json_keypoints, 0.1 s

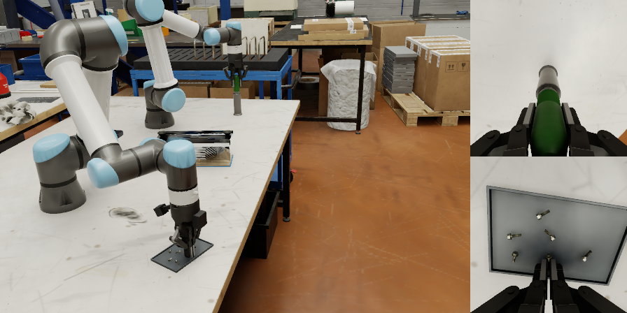R 593 -644 28, 0 0 -100, 27 96 0, 2. L 416 630 175, 1 0 -100, 87 50 1, 30. Camera 982 -1584 703, -24 89 -38, 97 24 -4
{"right": {"points": [592.6, -643.7, 148.3, 589.9, -654.2, 28.3, 595.9, -633.0, 28.3]}, "left": {"points": [415.3, 629.5, 294.9, 437.8, 642.1, 175.1, 394.3, 617.2, 174.7]}}

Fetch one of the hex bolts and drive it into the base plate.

{"right": {"points": [593.4, -640.2, 157.3, 590.4, -649.7, 37.3, 595.9, -630.4, 37.3]}, "left": {"points": [415.0, 629.9, 308.9, 424.7, 635.1, 189.0, 407.3, 625.2, 188.8]}}
